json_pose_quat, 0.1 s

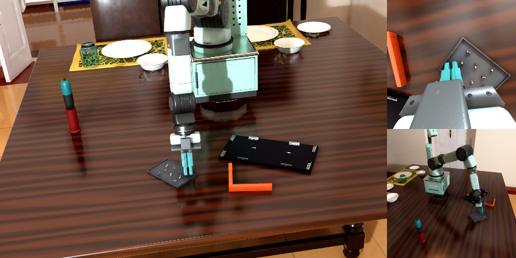R 505 -210 20, 35 -3 -94, -8 -100 0, 6. Camera 1885 -324 947, -87 9 -49, 14 99 -6
{"arm": {"position": [0.505, -0.210, 0.020], "rotation": [0.006, 0.983, -0.040, 0.177], "gripper": 0.006}}

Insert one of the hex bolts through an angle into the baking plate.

{"arm": {"position": [0.505, -0.209, 0.022], "rotation": [0.007, 0.983, -0.044, 0.176], "gripper": 0.000}}
